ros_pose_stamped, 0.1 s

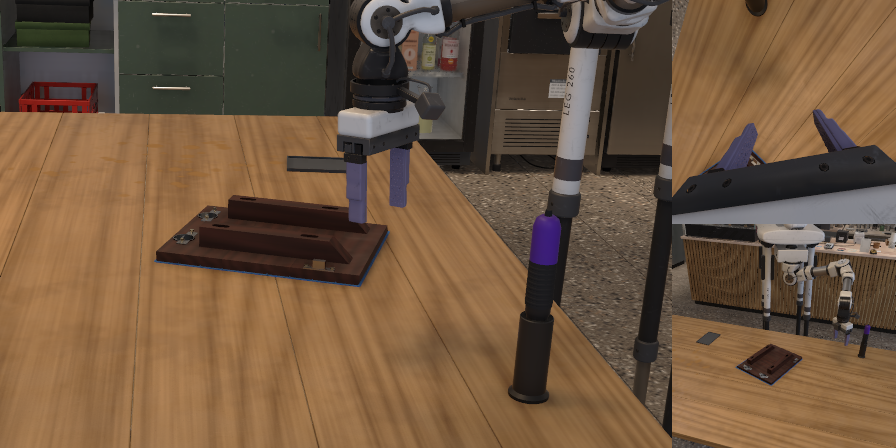R 771 195 190, -2 6 -100, 92 39 0, 78. Base. Camera 1516 1267 591, -51 -80 -31, -85 52 5
pose: {position: {x: 0.7714, y: 0.1947, z: 0.1904}, orientation: {x: -0.554, y: -0.832, z: -0.018, w: 0.024}}
gripper: {position: 0.0784}
base: {forward: 0.0000, left: 0.0000, turn_left: 0.000}

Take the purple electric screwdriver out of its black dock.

pose: {position: {x: 0.7469, y: 0.2380, z: 0.2064}, orientation: {x: -0.513, y: -0.858, z: -0.012, w: 0.020}}
